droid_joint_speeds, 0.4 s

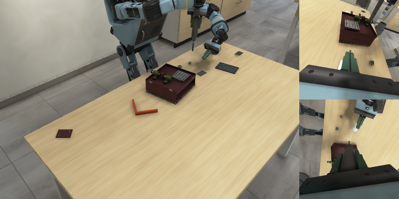R joints 125 11 -82 87 104 -101 140, 457 3 1132, 0 -1 -100, 87 49 -1, 36. L joints 76 46 -74 92 -57 48 -70, 491 97 889, -1 -87 -50, -100 -1 5, 2. Torso joints 454. Base. Camera 1353 -1272 1768, -56 55 -62, 70 71 0

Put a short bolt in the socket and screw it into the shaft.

[0.00, 0.00, 0.00, 0.00, 0.00, 0.00, 0.00, 1.00, -0.57, -0.31, 0.47, 0.04, 0.53, -0.15, -0.68, 1.00, 0.000, 0.000, 0.000, 0.000]
